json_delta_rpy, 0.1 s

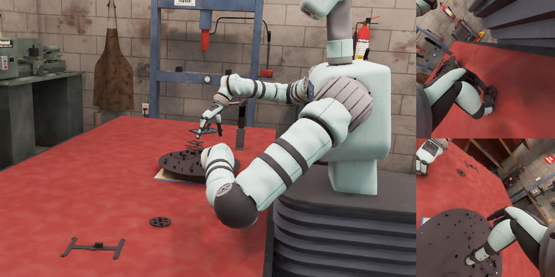R 432 -280 154, 0 0 -100, 71 71 0, 61, tips 13 -10 103, 13 89 104, 5 37 63. L 314 4 7, 0 0 -100, 21 98 0, 7, tips 15 -26 90, 15 -53 92, 5 -36 62. Base. Camera 209 1106 501, 16 -96 -25, -98 -17 5

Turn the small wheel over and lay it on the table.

{"left": {"grip": 0.09}}
